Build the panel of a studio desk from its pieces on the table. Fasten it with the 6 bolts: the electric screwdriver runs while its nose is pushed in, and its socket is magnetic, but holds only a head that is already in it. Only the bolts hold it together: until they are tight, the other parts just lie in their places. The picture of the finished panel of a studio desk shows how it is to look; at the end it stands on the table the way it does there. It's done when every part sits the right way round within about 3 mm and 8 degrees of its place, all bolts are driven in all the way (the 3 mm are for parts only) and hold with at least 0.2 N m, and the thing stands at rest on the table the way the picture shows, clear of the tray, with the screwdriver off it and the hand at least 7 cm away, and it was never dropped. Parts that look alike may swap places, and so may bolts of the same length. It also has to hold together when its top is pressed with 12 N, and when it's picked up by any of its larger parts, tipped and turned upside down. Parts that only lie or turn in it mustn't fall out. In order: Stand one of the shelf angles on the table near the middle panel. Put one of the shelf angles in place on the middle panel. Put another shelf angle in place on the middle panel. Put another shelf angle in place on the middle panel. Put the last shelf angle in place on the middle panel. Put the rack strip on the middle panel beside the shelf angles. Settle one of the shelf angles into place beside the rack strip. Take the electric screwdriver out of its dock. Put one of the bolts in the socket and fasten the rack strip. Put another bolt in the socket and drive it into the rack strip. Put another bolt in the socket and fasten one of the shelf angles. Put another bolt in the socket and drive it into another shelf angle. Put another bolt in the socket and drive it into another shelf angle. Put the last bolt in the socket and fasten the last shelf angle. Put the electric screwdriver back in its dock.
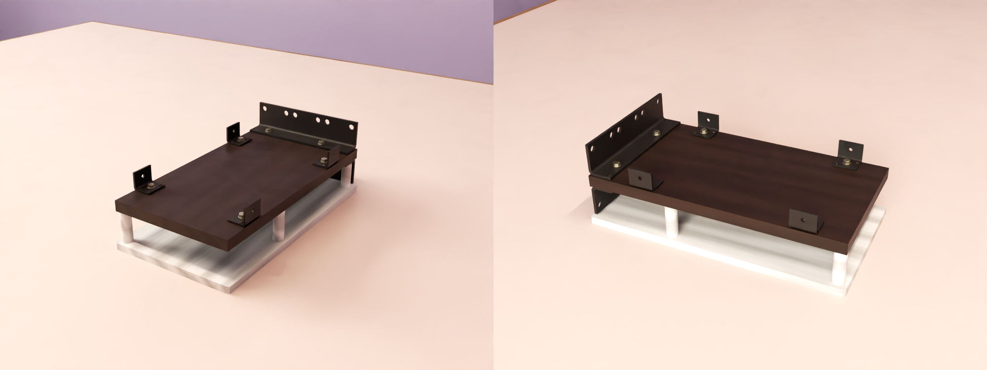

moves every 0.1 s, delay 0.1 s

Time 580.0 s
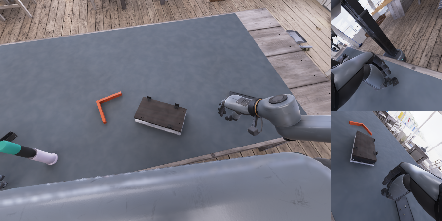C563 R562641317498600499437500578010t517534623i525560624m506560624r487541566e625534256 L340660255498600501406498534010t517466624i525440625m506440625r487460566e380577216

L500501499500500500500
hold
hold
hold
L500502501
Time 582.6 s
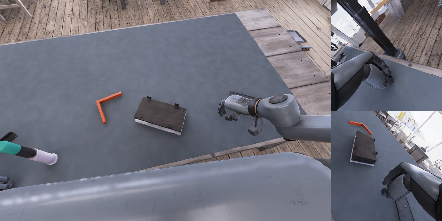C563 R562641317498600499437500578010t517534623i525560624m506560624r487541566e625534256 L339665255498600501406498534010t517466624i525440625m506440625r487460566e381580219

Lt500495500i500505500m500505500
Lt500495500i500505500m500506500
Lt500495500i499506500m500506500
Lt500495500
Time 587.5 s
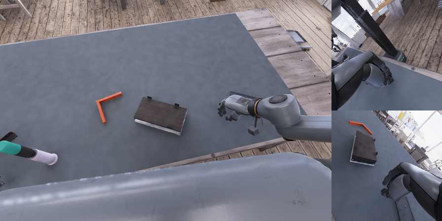C563 R562641317498600499437500578010t517534623i525560624m506560624r487541566e625534256 L339657255498600501406498534000t517460623i524446624m506447624r486457556e380576215

Le494487503
Lm500505498e490478505
Le489475507
Le490476509
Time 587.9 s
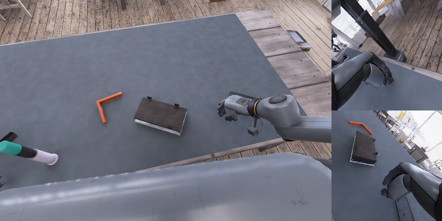C563 R562641317498600499437500578010t517534623i525560624m506560624r487541566e625534255 L339658255498600501406498534000t517460623i524446624m506447624r486457556e377569217

Le491478511
Le492480512
Le493482513
Le495484513
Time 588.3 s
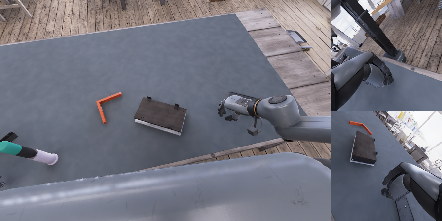C563 R562641317498600499438500578010t517534623i525560624m506560624r487541566e625534255 L339658255498600501406498534000t517460623i524446624m506447624r486457556e373560222

Le496486514
Le496487514
Le497489513
Le498490513
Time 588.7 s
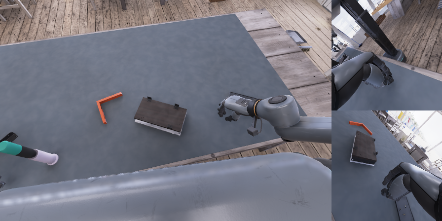C563 R562642317498600499438500578010t517534623i525560624m506560624r487541566e625535255 L339658255498600501406498534000t517460623i524446624m506447624r486457556e372554227

Le498492512
hold
hold
hold
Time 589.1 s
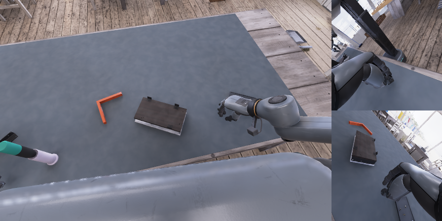C563 R562642317498600499438500578010t517534623i525560624m506560624r487541566e626535255 L339658255498600501406498534000t517460623i524446624m506447624r486457556e371552230

hold
hold
Lt501487496
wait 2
Lm500506497
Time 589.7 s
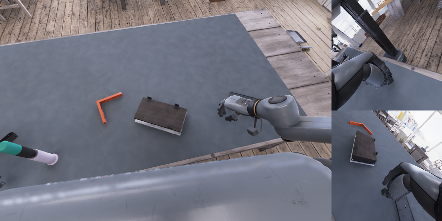C563 R562642317498600499438500578010t517534623i525560624m506560624r487541566e626535255 L339658255498600501406498534000t516460623i524446624m506446624r486457556e371552230

Lt502487495
hold
hold
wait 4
Li499508496
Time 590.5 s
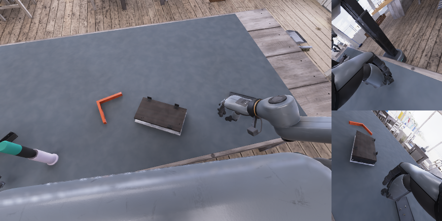C563 R562642317498600499438500578010t517534623i525560624m506560624r487541566e626535255 L339658255498600501406498534000t517460623i524446624m506447624r486457556e371552230

hold
hold
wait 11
Li499508497
hold
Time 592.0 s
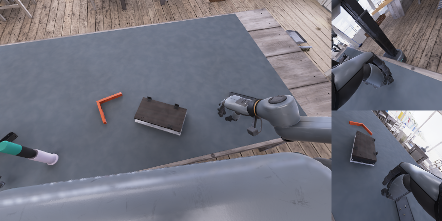C563 R562642317498600499438500578010t517534623i525560624m506560624r487541566e626535255 L339658255498600501406498534000t517460623i524446624m506447624r486457556e371552230

hold
hold
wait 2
L500498502
L501487511500501500500
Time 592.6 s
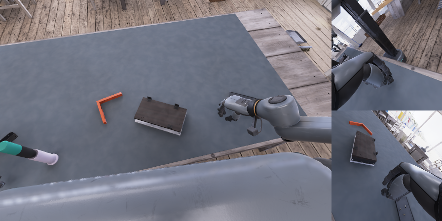C563 R562642317498600499438500578010t517534623i525560624m506560624r487541566e626535255 L339658255498600501406498534000t517460623i524446624m506447624r486457556e371552230

L502475521500502500500
L502468528500502500500
L502464530500502500500
L502462531500503500500
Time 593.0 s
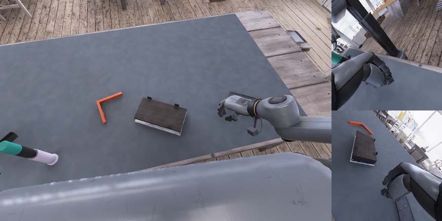C563 R562642316498600499438500578010t517534623i525560624m506560624r487541566e625535255 L340644266498600501407498537000t517460623i524446624m506447624r486457556e371545232

L503463531500503499500
L503463531500502499500
L502463531500502500500
L502463531500503500500
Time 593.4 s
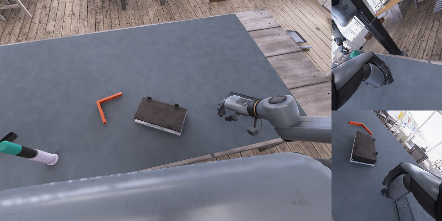C563 R562642317498600499438500578010t517534623i525560624m506560624r487541566e626535255 L341628280498600501409498541000t517460623i524446624m506447624r486457556e371540234

L504464531500503500500
L510468531500504500500
L519473532500506499500
L529479529500507500500
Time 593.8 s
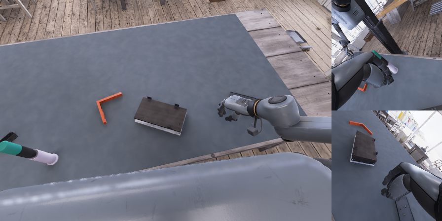C563 R562642317498600499438500578010t517534623i525560624m506560624r487541566e626535255 L346614294499600501412498547000t517460623i524446624m506447624r486457556e371540238

L537486525500507500500
L542493521500508500500
L545497519500509500500e501499506
L545499518500509499500
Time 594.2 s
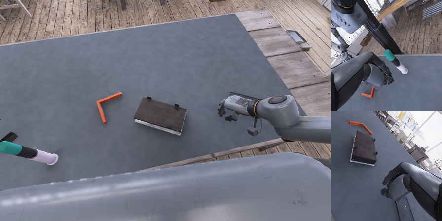C563 R562641317498600499438500578010t517534623i525560624m506560624r487541566e625534255 L362610303498600501417498556000t517460623i524446624m506447624r486457556e371539239

L544499517500508499500
L544501517500509499500
L546504515500510499500
L547506514500511500500
